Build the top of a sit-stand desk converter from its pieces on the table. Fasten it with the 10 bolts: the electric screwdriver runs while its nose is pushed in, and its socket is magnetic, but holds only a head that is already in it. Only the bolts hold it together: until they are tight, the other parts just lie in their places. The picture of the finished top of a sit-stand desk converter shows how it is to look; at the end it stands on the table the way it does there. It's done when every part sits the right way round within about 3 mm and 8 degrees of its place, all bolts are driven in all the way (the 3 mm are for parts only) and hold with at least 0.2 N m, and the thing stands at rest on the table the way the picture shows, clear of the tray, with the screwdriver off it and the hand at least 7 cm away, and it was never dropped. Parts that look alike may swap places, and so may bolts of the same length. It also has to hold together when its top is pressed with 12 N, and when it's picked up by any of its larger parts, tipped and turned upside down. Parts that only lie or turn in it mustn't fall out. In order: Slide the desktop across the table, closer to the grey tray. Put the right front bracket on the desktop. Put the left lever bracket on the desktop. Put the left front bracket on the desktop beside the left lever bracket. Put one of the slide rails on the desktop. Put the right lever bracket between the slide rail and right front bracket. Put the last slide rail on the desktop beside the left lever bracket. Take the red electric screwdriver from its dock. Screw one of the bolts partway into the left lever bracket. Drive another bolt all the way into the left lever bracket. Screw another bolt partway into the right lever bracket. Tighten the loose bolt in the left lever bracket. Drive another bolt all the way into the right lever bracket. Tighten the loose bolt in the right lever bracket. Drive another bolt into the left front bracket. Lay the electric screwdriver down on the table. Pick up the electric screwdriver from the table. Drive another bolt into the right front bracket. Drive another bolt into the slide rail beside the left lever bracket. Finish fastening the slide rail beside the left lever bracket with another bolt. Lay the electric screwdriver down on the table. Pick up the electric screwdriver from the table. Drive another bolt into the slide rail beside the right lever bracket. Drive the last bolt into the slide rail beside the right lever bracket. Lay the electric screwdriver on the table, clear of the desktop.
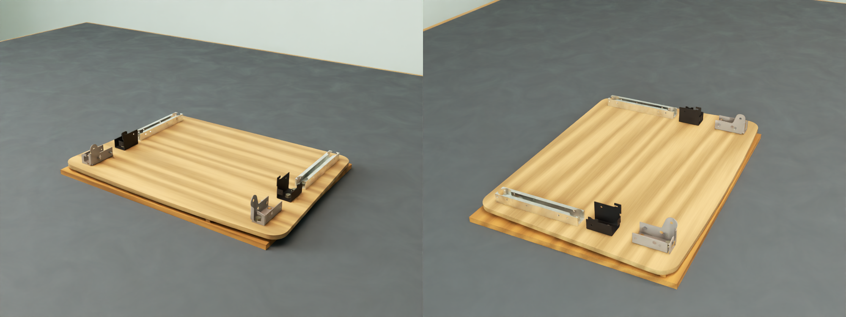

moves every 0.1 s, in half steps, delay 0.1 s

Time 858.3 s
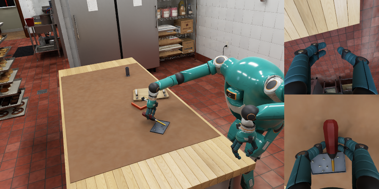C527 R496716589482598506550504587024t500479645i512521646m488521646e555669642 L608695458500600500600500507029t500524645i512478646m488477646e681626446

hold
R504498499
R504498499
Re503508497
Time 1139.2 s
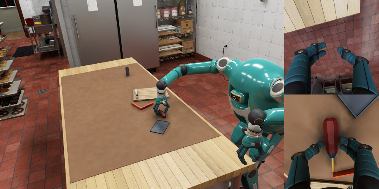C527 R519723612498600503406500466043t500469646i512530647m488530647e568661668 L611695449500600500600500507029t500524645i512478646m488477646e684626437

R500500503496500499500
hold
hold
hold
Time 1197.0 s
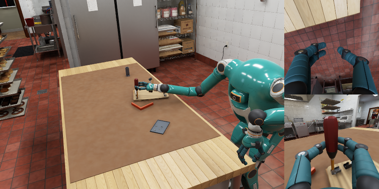C527 R474693676404496529529499596024t500479645i512520646m488520646e603710664 L611695449500600500600500507029t500524645i512478646m488477646e684626437

hold
hold
hold
hold
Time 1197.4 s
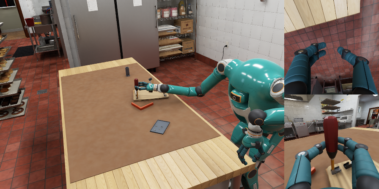C527 R474694676404496529529499596024t500479645i512520646m488520646e603710664 L611695449500600500600500507029t500524645i512478646m488477646e684626437

hold
hold
hold
hold
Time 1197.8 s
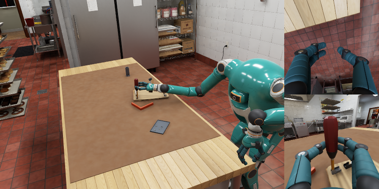C527 R474694676404496529529499596023t500480644i512521646m488521647e603710664 L611695449500600500600500507029t500524645i512478646m488477646e684626437

R500514503t500523490i500474489m500473488
Ri500473488
Rt500524489i500475489m500475489
Rt500526488i500476490
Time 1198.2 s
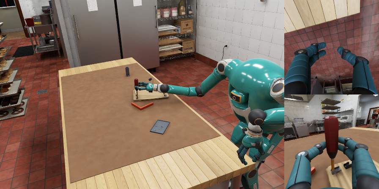C527 R474694676404496529529499596024t500480644i512521646m488520647e603710664 L611695449500600500600500507029t500524645i512478646m488477646e684626437

Ri500477491
R503514500
hold
hold
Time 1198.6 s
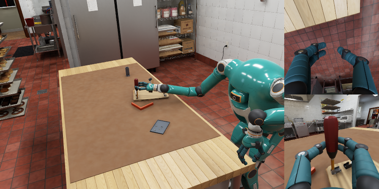C527 R474694676404496529529499596024t500480644i512521646m488520647e603710664 L611695449500600500600500507029t500524645i512478646m488477646e684626437

hold
hold
hold
hold
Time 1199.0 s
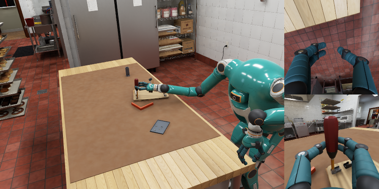C527 R474694676404496529529499596024t500480644i512521646m488520647e603710664 L611695449500600500600500507029t500524645i512478646m488477646e684626437

hold
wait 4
Rt500525489m500477490
R500510500500498497500t500524490i500479492m500478491
R500506500500496497500t500523490
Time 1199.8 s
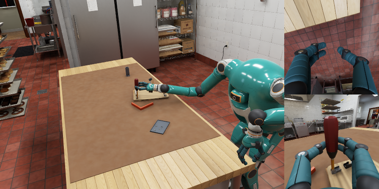C527 R474694676404496529529499596024t500480645i512521646m488520647e603710664 L611695449500600500600500507029t500524645i512478646m488477646e684626437

R500502503500496497500t500522491i500480493m500479492
R500500503500496497500m500480492
R501500501t500522491i500481493
R500498500
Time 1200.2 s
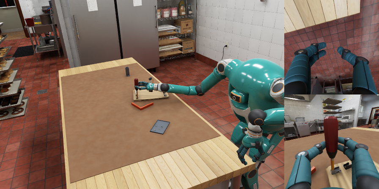C527 R474693676403497526526499597024t500479645i512520646m488520646e604709667 L611695449500600500600500507029t500524645i512478646m488477646e684626437

R500496500500498500500t500522491
R500494500
R501494501500496500500t500521491i500482493m500481492
R500494500500496500500
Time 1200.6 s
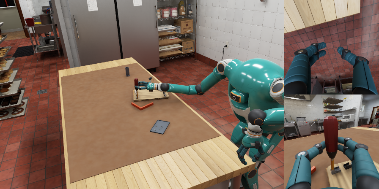C527 R474693676403498525525499597024t500479645i512520646m488520646e604708669 L611695449500600500600500507029t500524645i512478646m488477646e684626437

R500494500500496500500
R501494499500496500500m500482493
R501494499501496501500
R500492500501496501500
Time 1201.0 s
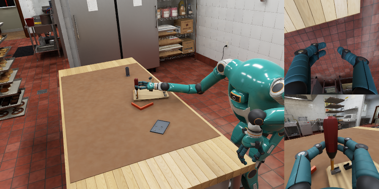C527 R474693676402498522522499598024t500479645i512520646m488520646e604707671 L611695449500600500600500507029t500524645i512478646m488477646e684626437

R501486501500500500500
R501482499500504500500
R500484497
R500484500
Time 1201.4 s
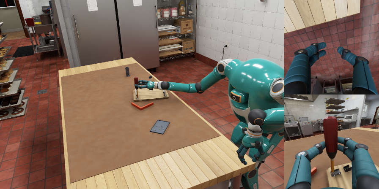C527 R474690676402498522522499598024t500479645i512520646m488520646e604706672 L611695449500600500600500507029t500524645i512478646m488477646e684626437

hold
hold
hold
Ri500483494
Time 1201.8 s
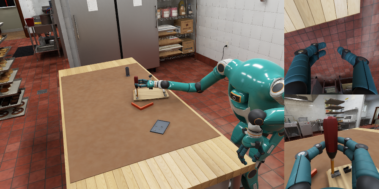C527 R474688676403498522522499598024t500479645i512520646m488520646e603705672 L611695449500600500600500507029t500524645i512478646m488477646e684626437

hold
hold
hold
Rt500522491
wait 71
Rm500483494
hold
hold
hold
hold
hold
hold
hold
hold
hold
hold
hold
R500484500
R500464497e492478523
R493456482496500493500
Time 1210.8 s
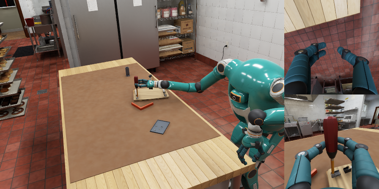C527 R474686676403498522522499597024t500479645i512520646m488520646e603703674 L611695449500600500600500507029t500524645i512478646m488477646e684626437

R484464459493500482500
R481476439490500473500
R481492428489502469500
R483500427489502469500e442468476
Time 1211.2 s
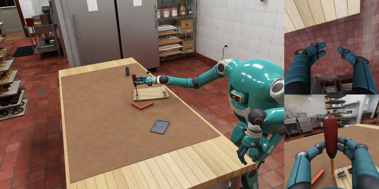C527 R471680666403513522523501597024t500479645i512520646m488520646e593695675 L611695449500600500600500507029t500524645i512478646m488477646e684626437

R485502424489500469500
R488508424486500469500
R491512421483502469500
R494512418483502469500e447480442
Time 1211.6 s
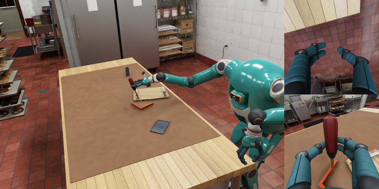C527 R468682649410538521525506597024t500479645i512520646m488520646e580690666 L611695449500600500600500507029t500524645i512478646m488477646e684626436

R498512414484502470500
R502516412484502470500
R505518409481504470500
R507518408480504469500e461478428
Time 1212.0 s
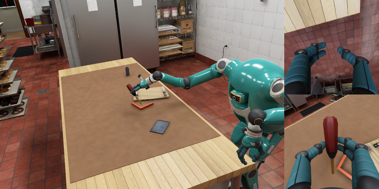C527 R468687630421560516528512595024t500479645i512520646m488520646e570686651 L611695449500600500600500507029t500524645i512478646m488477646e684626436

R509522405480504469500
R511524407480504472500
R512526405480506472500
R512526405481506473500
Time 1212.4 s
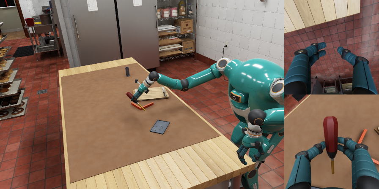C527 R470693610438578508535519592024t500479645i512520646m488520646e564681634 L611695449500600500600500507029t500524645i512478646m488477646e684626436

R512528405480506475500
R514532412480506477500
R512536419482504479500t500522490e496478448
R510544439487504485500
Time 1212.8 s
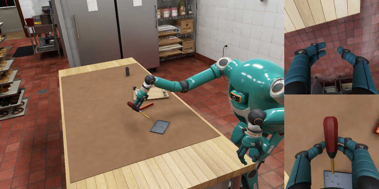C527 R473700589453588498543525587024t500479645i512520646m488520646e562677620 L611695449500600500600500507029t500524645i512478646m488477646e684626437

R506550469493502493500m500482493
R504548490497500497500
R500532500
R500516500
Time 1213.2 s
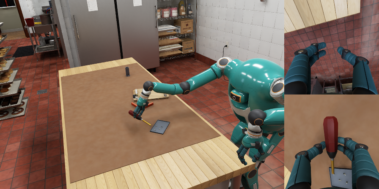C527 R474710583459591495546526585024t500479645i512520646m488520646e563679617 L611695449500600500600500507029t500524645i512478646m488477646e684626437

hold
hold
hold
hold
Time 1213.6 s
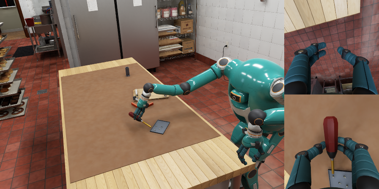C527 R474712583458591495546526585024t500479645i512520646m488520646e563679617 L611695449500600500600500507029t500524645i512478646m488477646e684626437

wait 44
R504500499
R507502496
R511504491
R516506490
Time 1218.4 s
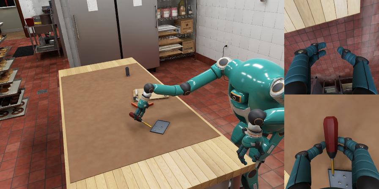C527 R475712582458591495546526585024t500479645i512520646m488520646e564681617 L611695449500600500600500507029t500524645i512478646m488477646e684626437

R517510489
R515512487
R517510489
R520502486
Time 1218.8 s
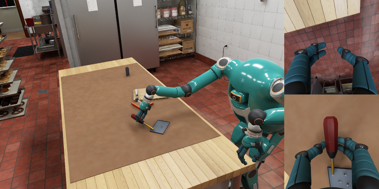C527 R479715580458591495546526585024t500479645i512520646m488520646e566684617 L611695449500600500600500507029t500524645i512478646m488477646e684626437

R521498484
R521498484
R520500486
R520498486
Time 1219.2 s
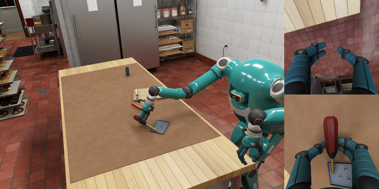C527 R483715576458591495546526585024t500479645i512520646m488520646e568687616 L611695449500600500600500507029t500524645i512478646m488477646e684626437

R521498484
R521498484
R518500487
R516498490e503506503
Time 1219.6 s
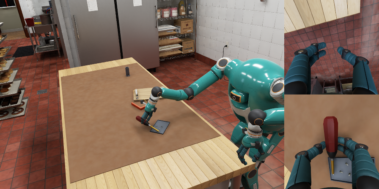C527 R488715573458591494546526585024t500479645i512520646m488520646e570690615 L611695449500600500600500507029t500524645i512478646m488477646e684626437

R511498491
R508498494
Rt500522491
hold
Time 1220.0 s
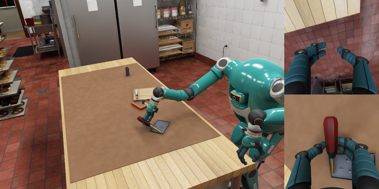C527 R490715572458591495546526585024t500479645i512520646m488520646e570690615 L611695449500600500600500507029t500524645i512478646m488477646e684626437

R499498501
R496498504
R492498506
R489498509
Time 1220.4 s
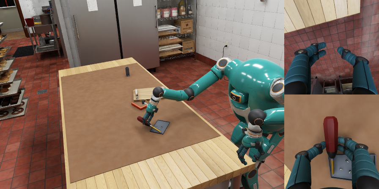C527 R489715572459591494546526585024t500479645i512520646m488520646e570690615 L611695449500600500600500507029t500524645i512478646m488477646e684626437

R489498509
R490498507
hold
R499498501
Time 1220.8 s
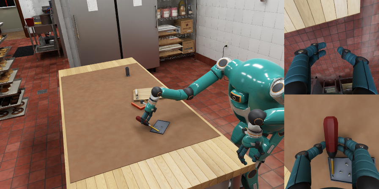C527 R487715574459591494546526585024t500479645i512520646m488520646e569689616 L611695449500600500600500507029t500524645i512478646m488477646e684626437

hold
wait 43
R499498499503500497500
R494498494513500493500
R493498487521500487500
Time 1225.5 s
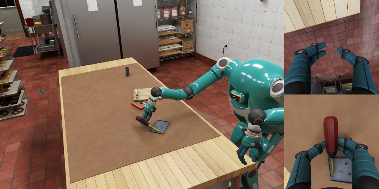C527 R486715574461592498546521586024t500479645i512520646m488520646e568686614 L611695449500600500600500507029t500524645i512478646m488477646e684626437

R491500483528500483500
R489500483530498481500
R491498486525498486500
R494496492517500491500
